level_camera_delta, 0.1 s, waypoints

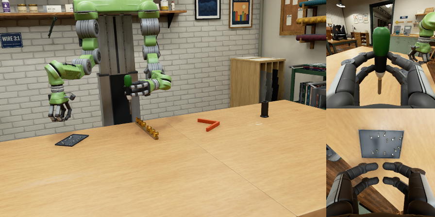R -516 383 1338, -1 100 0, -25 0 -97, 8, tips 19 -12 130, 18 12 130, -18 12 130, -18 -12 130. L -173 245 1337, -66 0 -75, -75 0 66, 22, tips 18 19 145, 18 -19 145, -18 -19 145, -18 19 145. Base. Camera 1242, -1 25 97, 100 5 0

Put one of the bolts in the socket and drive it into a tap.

R490543482500477504501t500500500i500500500m500500500r500500500 L500500500500499500485t500470485i501544471m501544471r500457474 B500501500
